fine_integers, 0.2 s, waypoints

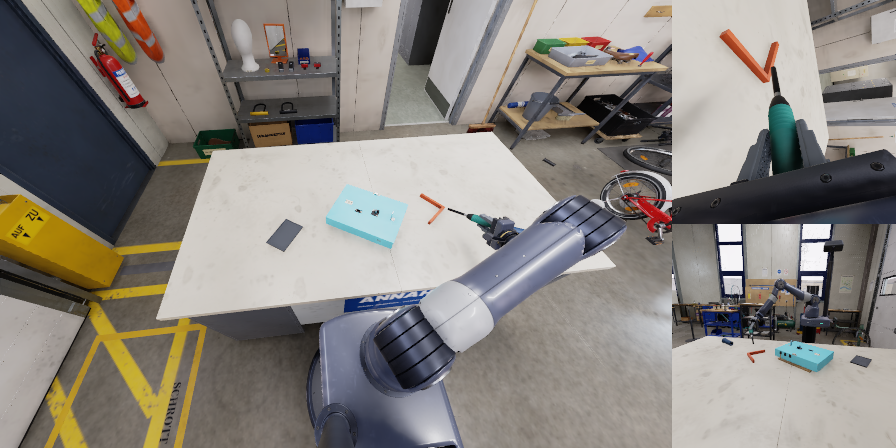R 483 -488 130, 90 -1 -43, 43 4 90, 31. Base. Head -6 54. Camera 14 144 843, 59 -6 -81, -10 -99 0
48326,-48818,13031,14899,15502,9327,3059,0,0,0,-1031,9414

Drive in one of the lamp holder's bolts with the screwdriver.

48549,-48870,13637,12716,17028,8349,47,0,0,0,-1036,9412
